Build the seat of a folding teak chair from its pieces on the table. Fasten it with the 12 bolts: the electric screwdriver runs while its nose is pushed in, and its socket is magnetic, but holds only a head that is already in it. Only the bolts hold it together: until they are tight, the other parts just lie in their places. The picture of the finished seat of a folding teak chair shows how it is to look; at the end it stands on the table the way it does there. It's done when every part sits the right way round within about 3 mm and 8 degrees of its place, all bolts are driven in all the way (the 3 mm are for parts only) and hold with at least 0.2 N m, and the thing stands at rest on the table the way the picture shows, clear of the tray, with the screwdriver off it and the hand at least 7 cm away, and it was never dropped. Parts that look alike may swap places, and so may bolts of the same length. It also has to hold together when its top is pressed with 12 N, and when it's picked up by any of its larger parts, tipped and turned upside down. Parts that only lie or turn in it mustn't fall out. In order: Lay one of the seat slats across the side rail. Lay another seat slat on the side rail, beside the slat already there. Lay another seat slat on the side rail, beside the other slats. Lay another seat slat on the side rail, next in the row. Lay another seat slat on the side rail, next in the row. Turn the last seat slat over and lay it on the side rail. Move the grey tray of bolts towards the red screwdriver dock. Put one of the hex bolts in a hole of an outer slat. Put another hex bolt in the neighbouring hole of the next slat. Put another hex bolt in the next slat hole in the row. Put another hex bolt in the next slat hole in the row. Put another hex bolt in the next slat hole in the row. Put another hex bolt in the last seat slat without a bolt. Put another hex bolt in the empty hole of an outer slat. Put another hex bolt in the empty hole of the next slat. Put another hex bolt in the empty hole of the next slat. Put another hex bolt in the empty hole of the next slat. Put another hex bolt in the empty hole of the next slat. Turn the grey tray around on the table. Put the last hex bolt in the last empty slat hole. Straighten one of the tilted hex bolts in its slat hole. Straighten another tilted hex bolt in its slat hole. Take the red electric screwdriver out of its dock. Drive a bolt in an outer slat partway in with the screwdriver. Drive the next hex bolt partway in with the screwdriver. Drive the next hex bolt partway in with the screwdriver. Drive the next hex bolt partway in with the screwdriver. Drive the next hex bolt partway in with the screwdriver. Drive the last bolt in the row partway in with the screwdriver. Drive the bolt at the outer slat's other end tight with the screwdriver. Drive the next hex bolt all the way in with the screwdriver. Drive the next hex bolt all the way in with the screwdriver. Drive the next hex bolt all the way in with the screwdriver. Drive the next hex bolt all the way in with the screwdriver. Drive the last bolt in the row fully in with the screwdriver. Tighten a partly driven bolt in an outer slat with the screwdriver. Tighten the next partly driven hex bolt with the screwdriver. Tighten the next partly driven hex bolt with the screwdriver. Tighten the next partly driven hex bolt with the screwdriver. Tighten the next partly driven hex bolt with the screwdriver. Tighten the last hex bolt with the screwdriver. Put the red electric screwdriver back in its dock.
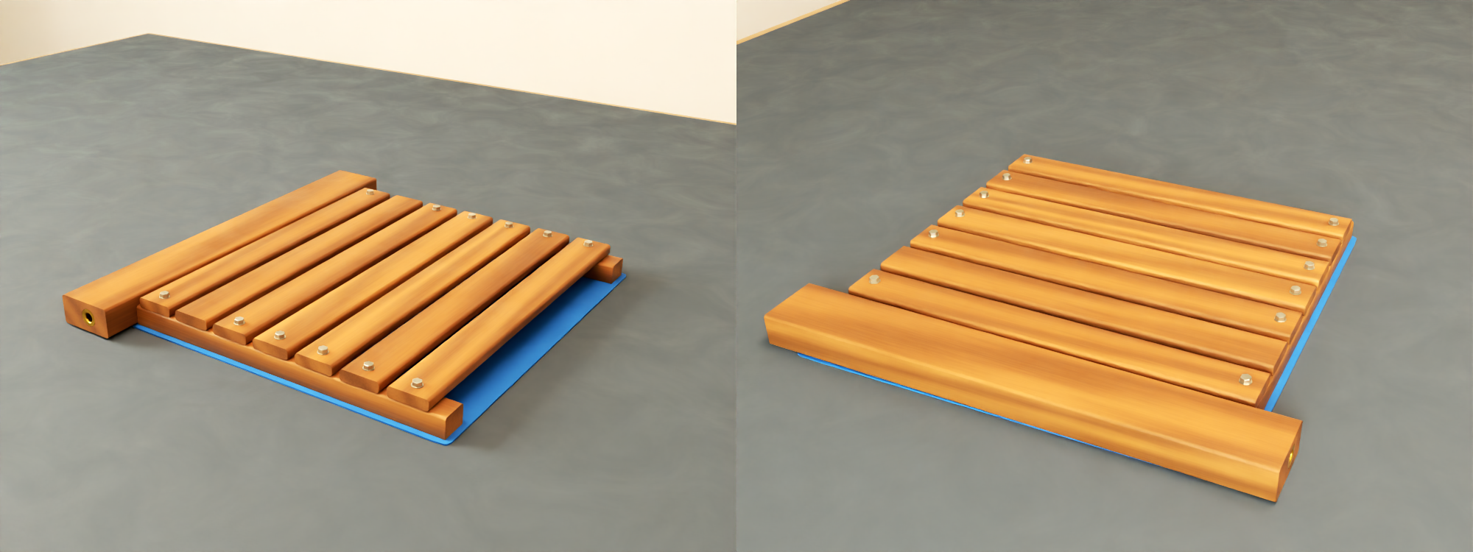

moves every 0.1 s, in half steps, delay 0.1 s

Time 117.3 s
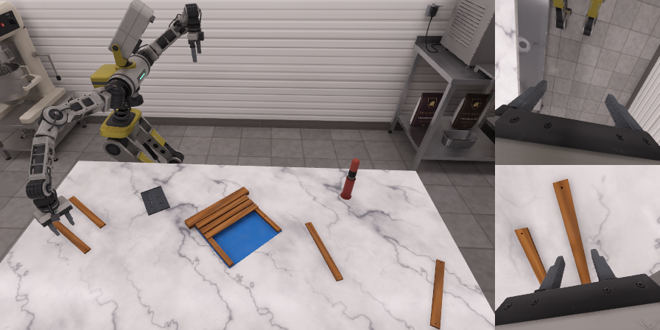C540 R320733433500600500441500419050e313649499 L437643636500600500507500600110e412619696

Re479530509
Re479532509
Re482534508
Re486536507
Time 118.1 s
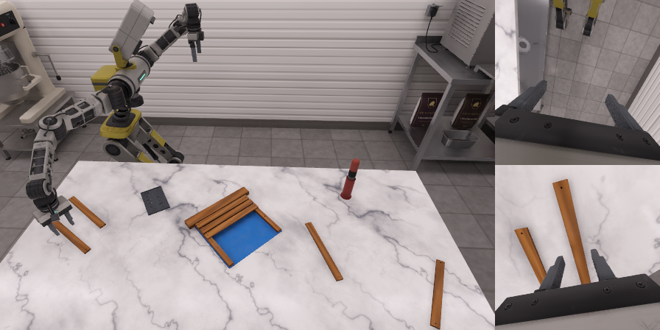C540 R319733433500600500441500419050e305661502 L436642635500600500507500600110e412620695

hold
hold
hold
R500504500500500500496
R497520501
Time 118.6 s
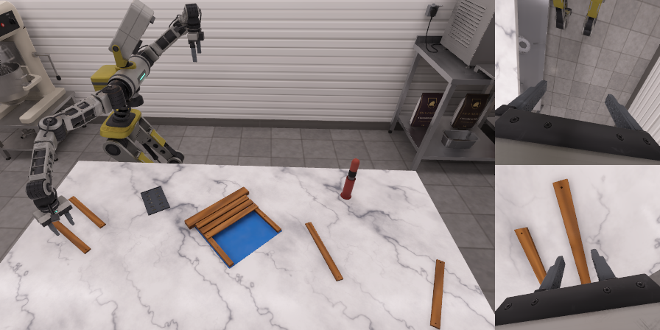C540 R320733433500600500441500419050e305662502 L437643636500600500507500600110e412620695

R497534501500500500496
R500536500
R503530499500500500496
R500524500
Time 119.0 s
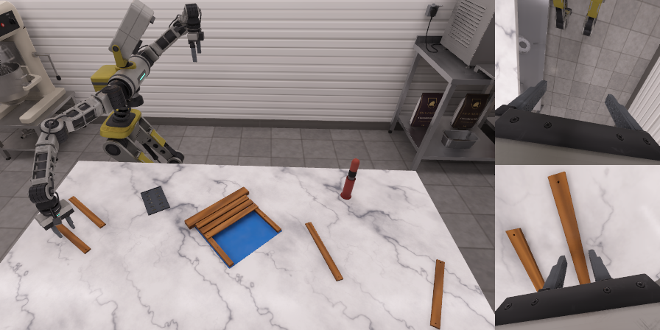C540 R319739433500600500441500419041e306664502 L437643635500600500507500600110e412620695

R498520499
hold
R500502500
R500500500500500500496
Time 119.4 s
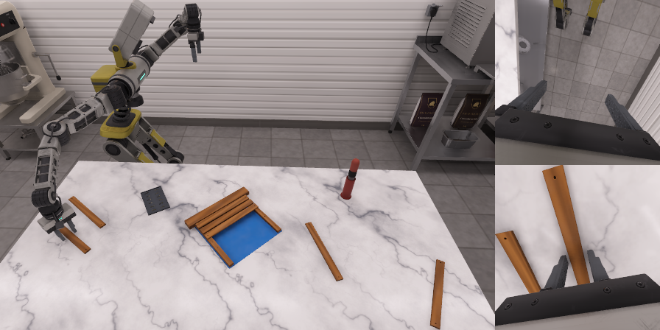C540 R319743433500600500441500419037e308667501 L437643635500600500507500600110e412620695

hold
R500500500500500500496
hold
R500500500500500500496
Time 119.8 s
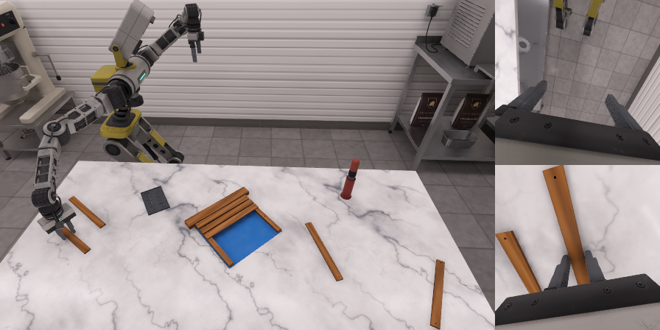C540 R319743433500600500441500419029e308667501 L437643636500600500507500600110e412620695

hold
R500500500500500500496
hold
R500500500500500500496
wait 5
R500498500
R502484501
R506466502500498500500
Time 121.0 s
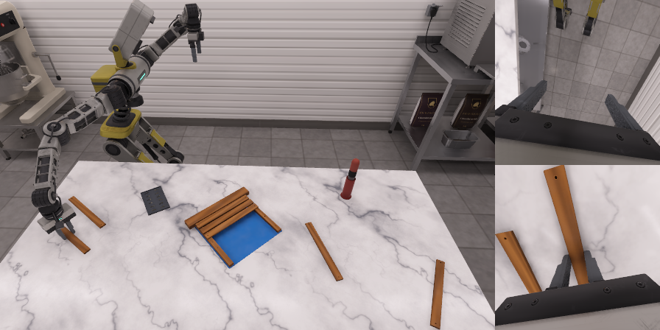C540 R319743433500600500441500419026e308666501 L437643636500600500507500600110e412620695

R517456507500490500500
R535454510503480499500
R562468513505464498500
R585486514505452498500e522500488
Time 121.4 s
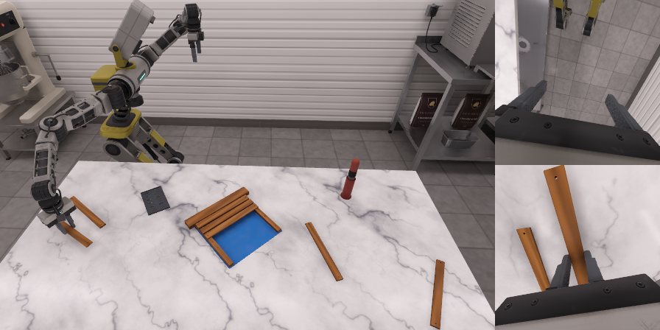C540 R323734434500600501447501415026e306661502 L436643636500600500507500600110e412620695

R593496517505448498500
R594498518507448499500
R596498518507446499500
R598498519506446500500
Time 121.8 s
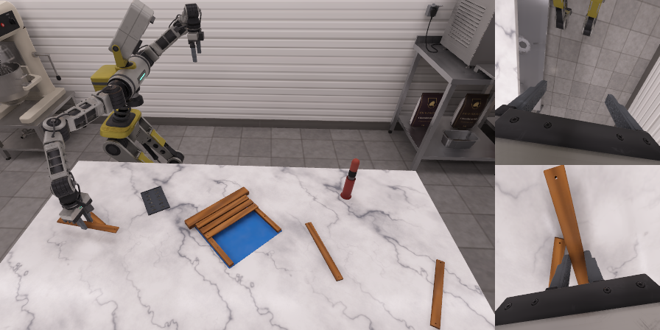C540 R343732438500600505483505402026e312661498 L436643636500600500507500600110e412620695

R594496519506448500500
R592496519506448500500
R590496518506446500500
R589496520506448500500
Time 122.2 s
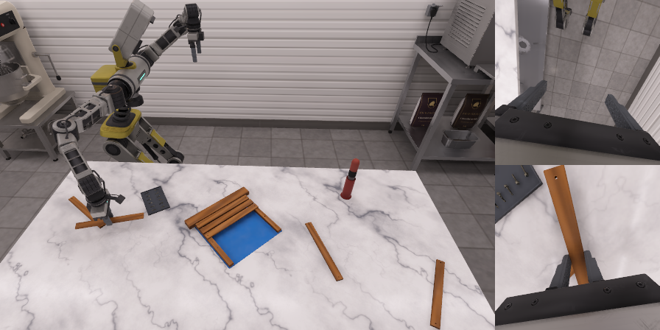C540 R364732442497599510524510404026e324660493 L437643636500600500507500600110e412620695

R583498519504452502500
R572502515504458502500
R546512510504474502500
R520520504502488501500
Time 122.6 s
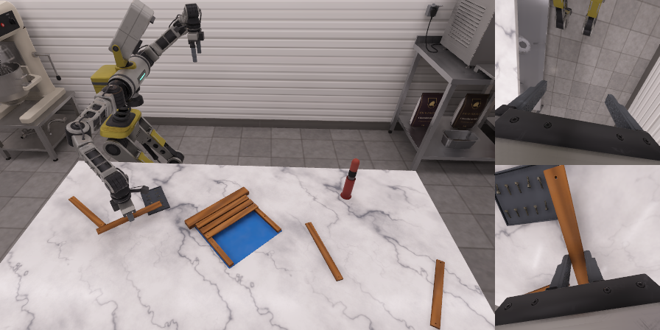C540 R382731446492599511558514420026e338661491 L437643636500600500507500600110e412620695

R503516499
hold
R500500500
hold
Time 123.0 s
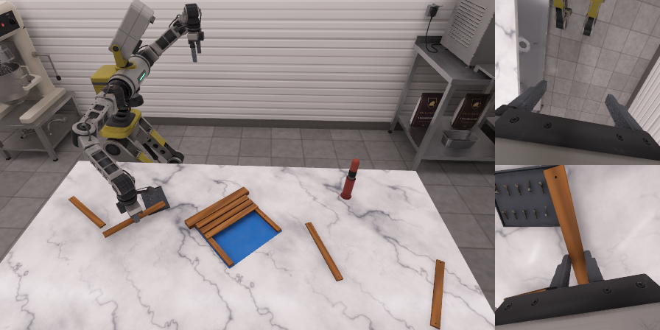C540 R385734446491599512562515423026e342662490 L437643636500600500507500600110e412620695

hold
B505500500
B514500500
B523500500
B532500500
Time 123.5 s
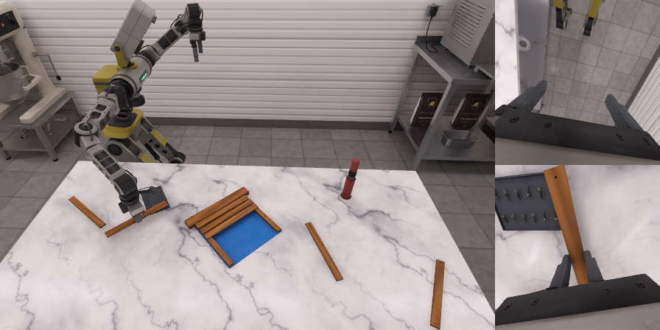C540 R388734446491599512562515423026e344662490 L440643635500600500507500600110e415620695

B541500500
B548500499
B554500499
B559500500
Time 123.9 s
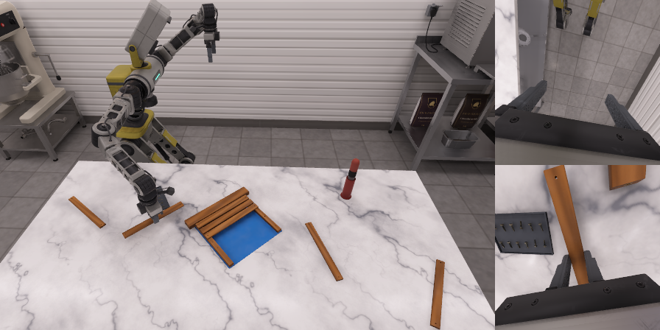C540 R407734445491599512562515423026e361662489 L459643634500600500507500600110e432620694

B563500500
B566500500
B568500500
B568500499
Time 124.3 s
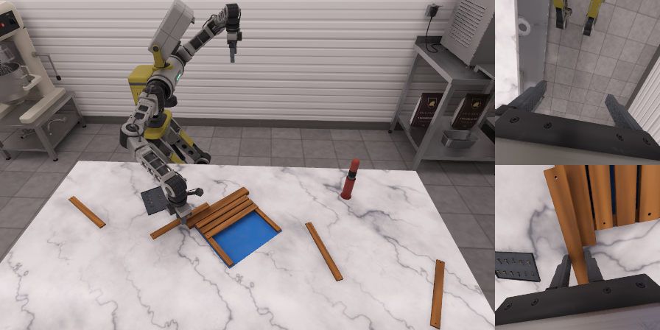C540 R436734443491599512562515423026e389662487 L488643632500600500507500600110e460620692

B566500499
B563500500
B559500500
B554500500
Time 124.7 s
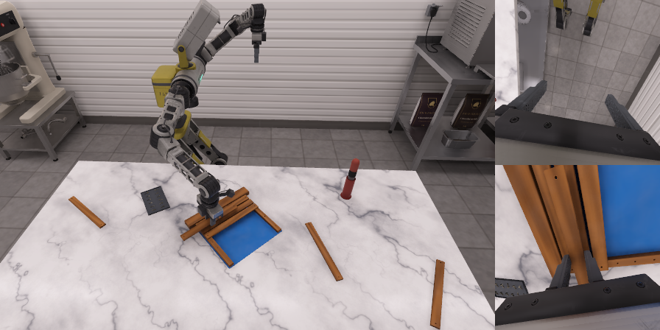C540 R464734441491599512562515423026e418662485 L517643630500600500507500600110e489620690

B547500500
B540500500
B532500499
B523500499
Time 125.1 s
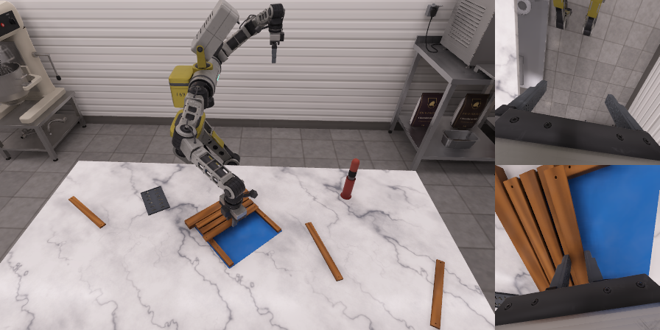C540 R484734439491599512562515423026e440662484 L537643629500600500507500600110e511620689

B514500500
hold
hold
hold
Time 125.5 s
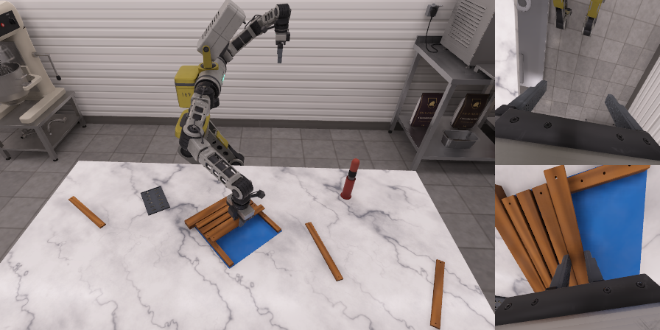C540 R489734439491599512562515423026e446662484 L542643628500600500507500600110e518620688

hold
hold
hold
hold
hold
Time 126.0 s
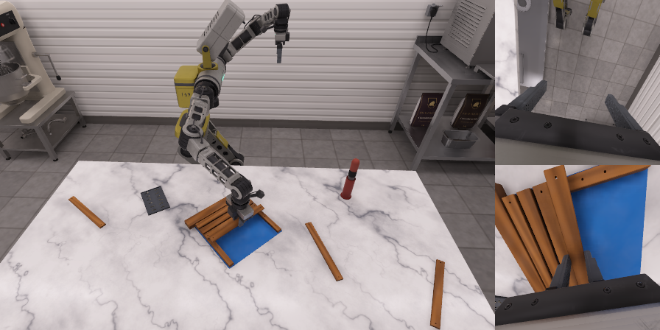C540 R489734439491599512562515423026e446662484 L542643628500600500507500600110e517620688

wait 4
R498508499
R497518497
R496520498
R498514499
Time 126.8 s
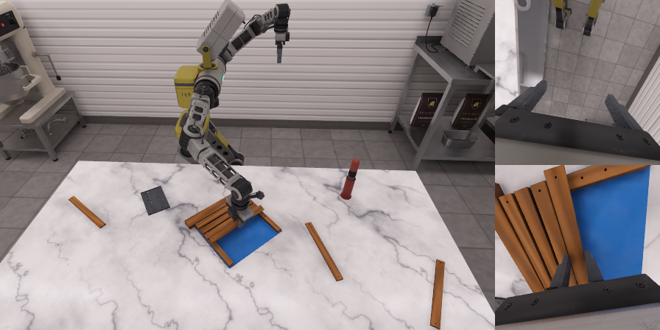C540 R489736439491599512562515423026e447662484 L542643628500600500507500600110e518620688

R498508499
R498506499
hold
R500502500500500500514
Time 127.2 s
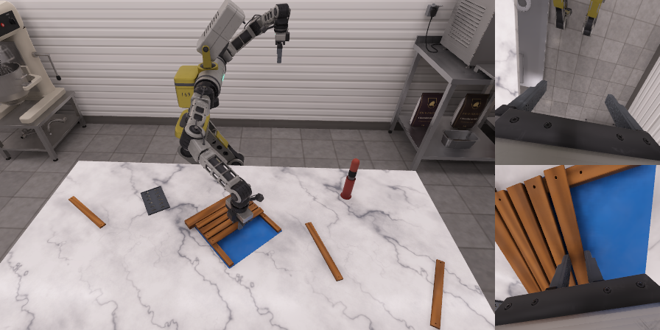C540 R488739439491599512562515423026e447662484 L542643628500600500507500600110e518620688

R500500500500500500506
R500500500
hold
hold
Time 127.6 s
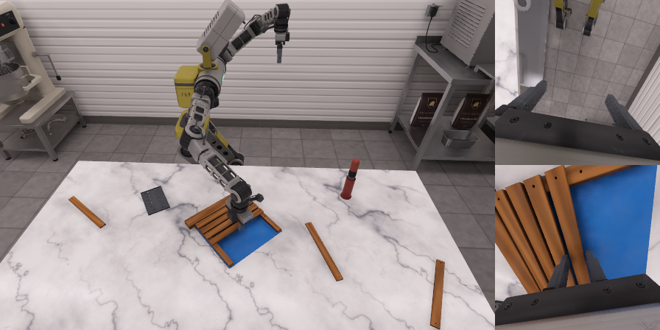C540 R488739439491599512562515423032e448662484 L542643628500600500507500600110e518620688

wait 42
R500496500
R500482500500502500500
R497470501500506500504
R489468506498520499500
R482474512496536498506
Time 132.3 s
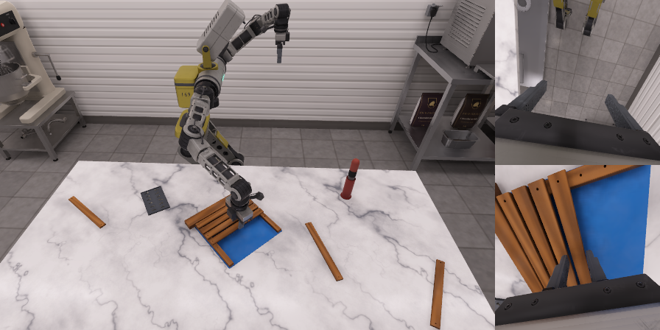C540 R488735439491599512560515421036e446662484 L542643628500600500507500600110e518620688

R475486513494550498500
R471496512494556498508
R469502513494558500500
R468504515494560500500e447498513
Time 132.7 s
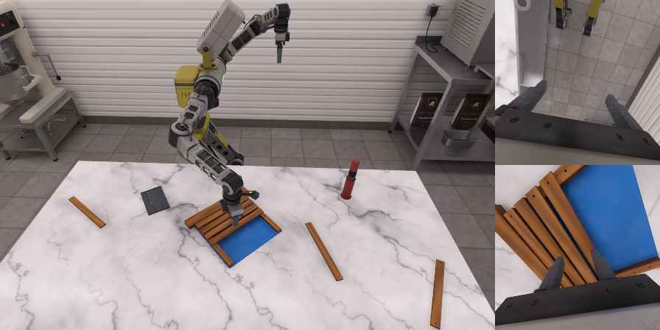C540 R483732442497599510530511405050e435660485 L542643628500600500507500600110e518620688

R468502515494560500500
R468502515494558500500
R465504516493558501500
R465504516495558502500
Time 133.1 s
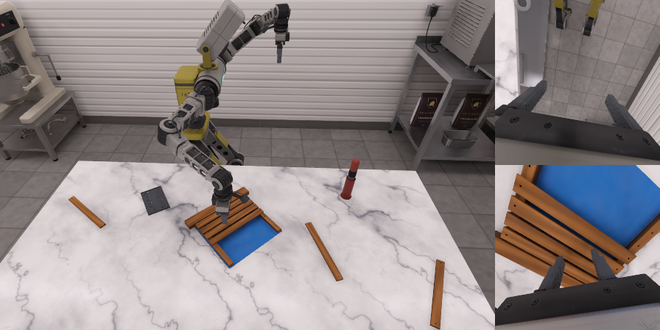C540 R476732445500600506485505401050e424658488 L542643628500600500507500600110e518620688

R469502513496556500500e465496516
R473502513496548500500
R479504509497536501500
R487502505497522501500
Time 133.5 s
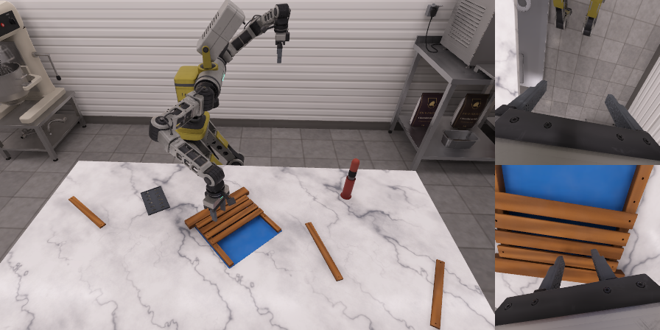C540 R469733448501600501446501416050e416657492 L542643628500600500507500600110e517620688

R493502501499510502500
hold
R500500500
hold
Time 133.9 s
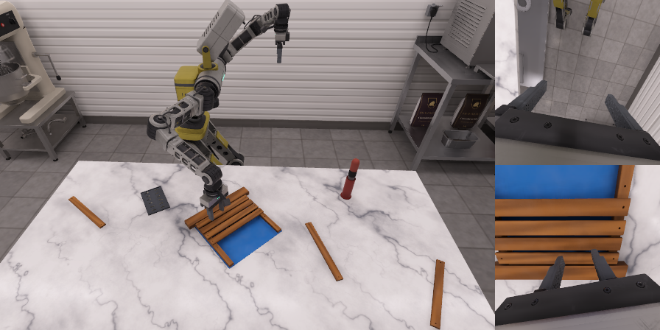C540 R467733449500600500438500422050e415656493 L542643628500600500507500600110e517620688

hold
B495500500
B488500500
B480500500
B472500500
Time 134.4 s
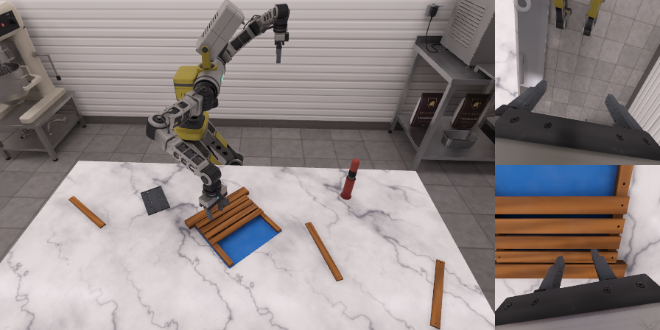C540 R465733449500600500438500422050e412656493 L540643628500600500507500600110e515620688

B465500500
B458500500
B452500499
B446500499
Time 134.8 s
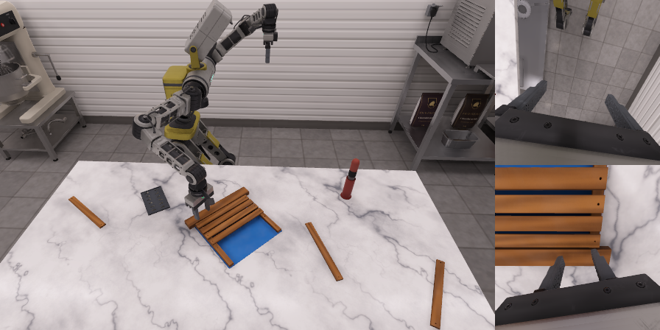C540 R450733450500600500438500422050e398656494 L525643629500600500507500600110e500620689

B442500500
B438500500
B435500500
B432500500
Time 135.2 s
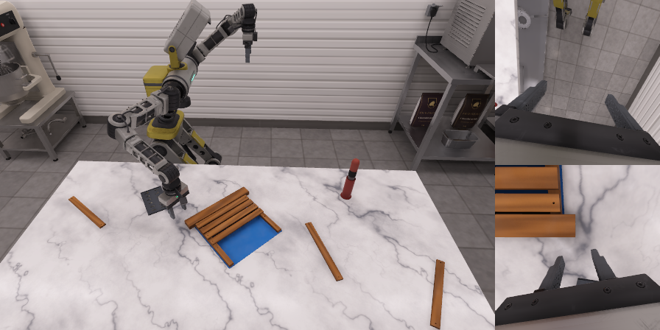C540 R424733452500600500438500422050e372656496 L499643631500600500507500600110e475620691

R500500500 B431500499
B430500499
R500500500 B431500500
B432500500
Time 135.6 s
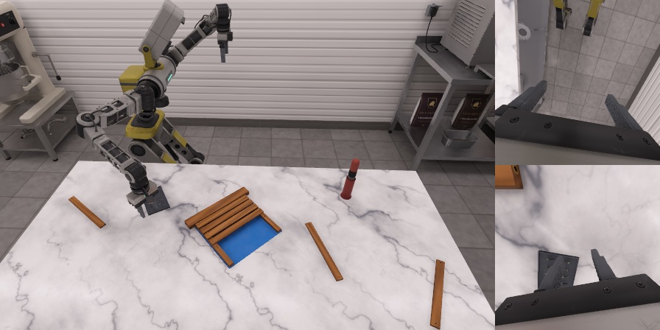C540 R393733454500600500438500422050e341656498 L469643633500600500507500600110e444620693

B434500500
B437500499
B441500499
B446500500
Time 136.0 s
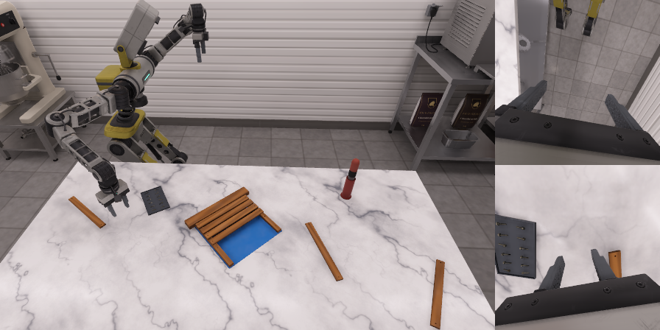C540 R364733456500600500438500422050e312656500 L439643635500600500507500600110e415620695

B451500500
B457500500
B464500500
B471500500
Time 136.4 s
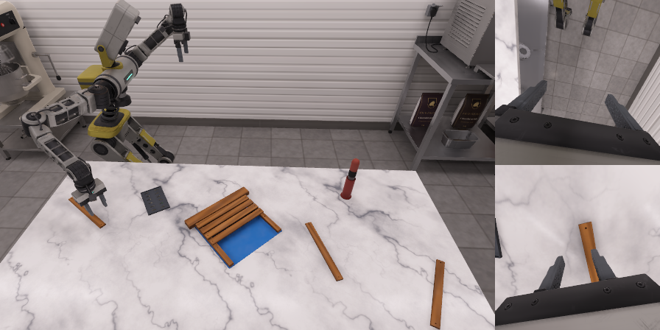C540 R341733457500600500437500422050e289656502 L417643636500600500508500600110e393620696

B478500500
B486500500
B494500500
hold
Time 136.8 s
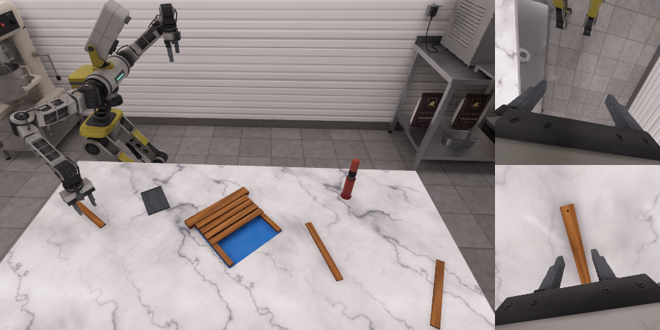C540 R331733458500600500437500422050e279656502 L406643637500600500508500600110e383620697

hold
hold
R500500500
hold
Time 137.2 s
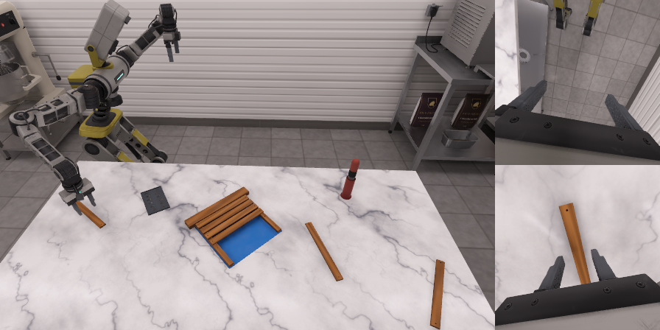C540 R331733458500600500437500422050e279656502 L407643637500600500507500600110e383620697

hold
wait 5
R500508500500500500495
R503524499
R505536498500500500496
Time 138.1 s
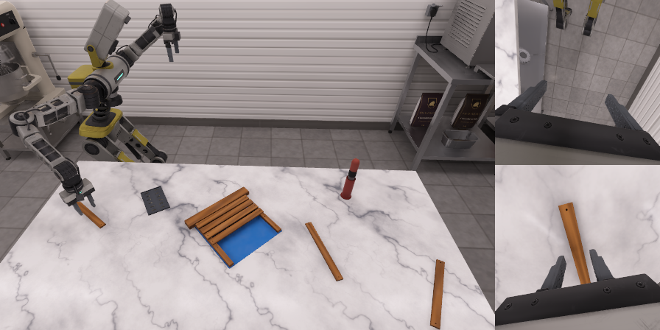C540 R331735458500600500437500422045e279656502 L407643637500600500508500600110e383620697

R503534497
R501528498500500500496
R502522501
R500516500
